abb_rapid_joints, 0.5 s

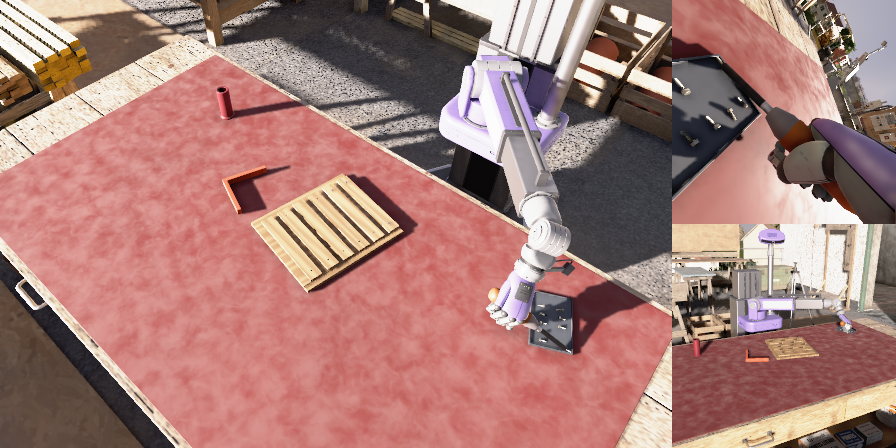R joints -37 97 198 -23 -68 8, 697 405 17, 8 -33 -94, 90 43 -7, 0, tips 36 66 102, 19 31 73, 6 29 74, -8 26 69, -20 27 70. Torso joints 400. Base. Camera 1391 502 1092, -48 -41 -77, -64 77 0
MoveAbsJ [-37.2,96.8,198.5,-23.5,-67.7,8.0], vmax, fine, tool0;
g_MoveTo 0.0;
Set_thumb [36.2,65.6,101.6];
Set_index [19.0,31.5,73.5];
Set_middle [5.6,28.7,73.9];
Set_ring [-8.4,25.7,69.3];
Set_little [-20.0,27.2,69.7];
Set_torso [400.0];
Set_base [0.0,0.0,0.0];

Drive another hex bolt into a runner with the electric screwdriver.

MoveAbsJ [-37.7,95.8,179.2,-27.2,-59.5,8.2], vmax, fine, tool0;
Set_thumb [34.2,71.6,98.7];
Set_index [20.0,30.4,60.5];
Set_middle [5.5,28.9,72.4];
Set_ring [-9.2,28.7,51.3];
Set_little [-16.8,27.1,51.7];
Set_base [0.1,0.2,0.0];
